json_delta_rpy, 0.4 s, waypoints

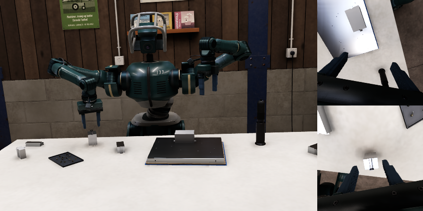R 387 -260 871, -20 -8 -98, 43 -90 -2, 56. L 391 299 1019, 0 0 -100, -82 58 0, 99. Base. Camera 1863 202 1279, -97 -9 -21, -8 100 -5

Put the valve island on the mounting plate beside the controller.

{"right": {"position": {"x": -14.9, "y": -6.4, "z": -9.7}, "rotation": {"roll": -1.6, "pitch": 1.1, "yaw": -5.0}, "grip": 0.54}, "left": {"position": {"x": 0.2, "y": -0.1, "z": 0.0}}, "base": {"forward": 0.2, "left": -0.3, "turn_left": 0.0}}
